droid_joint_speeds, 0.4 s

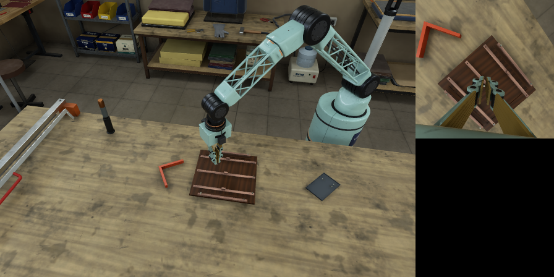R joints 107 47 79 -3 57 -92, -250 -849 106, -2 7 -100, 24 97 6, 6. Torso joints 10. Base. Camera 350 -1506 1120, -50 50 -70, 71 70 0

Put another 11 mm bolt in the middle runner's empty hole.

[0.24, 0.32, -0.54, 0.41, 0.28, -0.38, 0.96, 0.000, 0.000, 0.000, 0.000]
